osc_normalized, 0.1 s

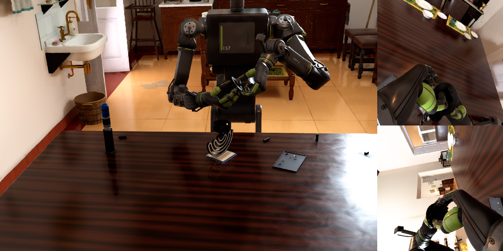R 523 -10 321, 1 76 65, 87 32 -39, 31, tips 16 26 124, 23 72 126, 6 72 125, -11 43 56, -22 42 50. L 545 8 314, 8 -84 -53, -87 -32 38, 15, tips 17 -26 107, 17 -68 107, 6 -44 74, -10 -40 66, -22 -39 60. Base. Camera 2046 0 828, -91 -11 -40, -11 99 -4

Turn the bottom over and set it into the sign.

[0.000, 0.000, 0.000, 0.000, 0.000, 0.000, 0.65, 0.000, 0.000, 0.000, 0.000, 0.000, 0.000, 0.000, 0.000, 0.000, 0.000, 0.000, 0.000, 0.000, 0.000, 0.000, 0.000, 0.000, 0.000, 0.000, 0.000, 0.000, 0.70, 0.003, -0.013, 0.000, 0.000, 0.010, 0.000, 0.000, 0.000, 0.000, 0.000, 0.000, 0.000, 0.000, 0.000, 0.000, 0.000, 0.000, 0.000]
